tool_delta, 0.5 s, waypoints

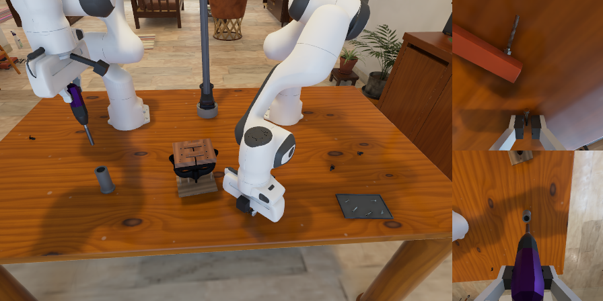R -383 311 612, 1 100 0, -3 0 -100, 32. L 82 657 523, 0 100 0, 76 0 -65, 9. Camera 669, 1 63 78, 100 -1 0

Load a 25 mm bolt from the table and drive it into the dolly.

R500500499499500500491 L500500500500500500493
